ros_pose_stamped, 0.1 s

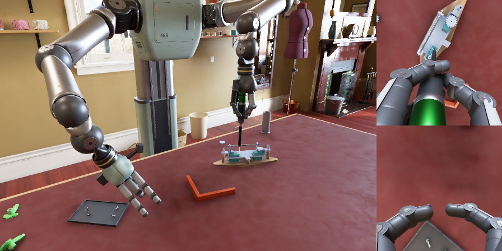R 515 -366 819, -1 50 -87, 100 0 0, 15, tips 0 -17 128, 23 102 129, 0 16 130, -23 103 129. L 496 75 973, 2 -1 -100, 100 0 2, 22, tips 0 10 145, 23 5 140, 0 -29 148, -23 3 141. Base. Camera 1122 -569 1256, -79 50 -35, 54 84 -2
right_pose: {position: {x: 0.5148, y: -0.3663, z: 0.8189}, orientation: {x: -0.682, y: -0.684, z: -0.182, w: 0.185}}
right_gripper: {position: 0.0149}
right_thumb: {thumb_x: 0.0000, thumb_y: -0.0170, thumb_z: 0.1285}
right_index: {index_x: 0.0230, index_y: 0.1021, index_z: 0.1292}
right_middle: {middle_x: 0.0000, middle_y: 0.0156, middle_z: 0.1304}
right_ring: {ring_x: -0.0230, ring_y: 0.1027, ring_z: 0.1292}
left_pose: {position: {x: 0.4962, y: 0.0747, z: 0.9733}, orientation: {x: 0.708, y: 0.706, z: 0.004, w: 0.011}}
left_gripper: {position: 0.0221}
left_thumb: {thumb_x: 0.0000, thumb_y: 0.0105, thumb_z: 0.1451}
left_index: {index_x: 0.0230, index_y: 0.0047, index_z: 0.1401}
left_middle: {middle_x: 0.0000, middle_y: -0.0293, middle_z: 0.1482}
left_ring: {ring_x: -0.0230, ring_y: 0.0033, ring_z: 0.1411}
base: {forward: 0.0000, left: 0.0000, turn_left: 0.000}

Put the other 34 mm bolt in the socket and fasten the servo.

right_pose: {position: {x: 0.5147, y: -0.3663, z: 0.8190}, orientation: {x: -0.682, y: -0.684, z: -0.182, w: 0.185}}
right_gripper: {position: 0.0147}
right_thumb: {thumb_x: 0.0000, thumb_y: -0.0173, thumb_z: 0.1284}
right_index: {index_x: 0.0230, index_y: 0.1018, index_z: 0.1298}
right_middle: {middle_x: 0.0000, middle_y: 0.0154, middle_z: 0.1302}
right_ring: {ring_x: -0.0230, ring_y: 0.1027, ring_z: 0.1294}
left_pose: {position: {x: 0.4965, y: 0.0743, z: 0.9725}, orientation: {x: 0.708, y: 0.706, z: 0.004, w: 0.011}}
left_gripper: {position: 0.0072}
left_thumb: {thumb_x: 0.0000, thumb_y: -0.0143, thumb_z: 0.1312}
left_index: {index_x: 0.0230, index_y: 0.0039, index_z: 0.1401}
left_middle: {middle_x: 0.0000, middle_y: 0.0087, middle_z: 0.1333}
left_ring: {ring_x: -0.0230, ring_y: 0.0031, ring_z: 0.1413}
base: {forward: 0.0001, left: 0.0001, turn_left: 0.000}
